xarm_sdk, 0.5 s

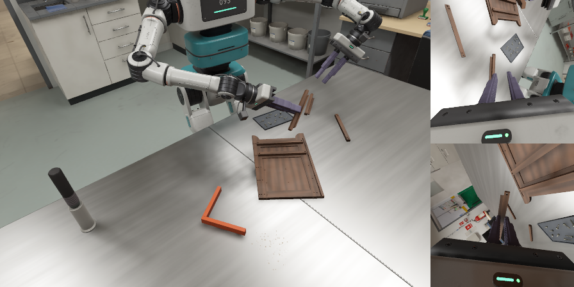R 580 35 138, 34 83 -44, -74 -6 -67, 11. L 442 278 131, -15 -60 -78, -48 -65 59, 28. Base. Camera 1229 -548 703, -71 29 -64, 44 89 -8
right.set_servo_cartesian([579.8, 34.5, 137.7, -123.4, 36.2, -43.6])
right.set_gripper_position(71)
left.set_servo_cartesian([441.5, 278.0, 130.6, 142.8, -11.0, -28.4])
left.set_gripper_position(189)
base.move(0.0, 0.0, 0.0)

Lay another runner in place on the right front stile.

right.set_servo_cartesian([576.9, 69.1, 137.9, -123.2, 36.3, -40.2])
right.set_gripper_position(0)
left.set_servo_cartesian([423.4, 304.5, 130.8, 143.0, -10.9, -24.6])
base.move(0.0, 0.0, 6.0)
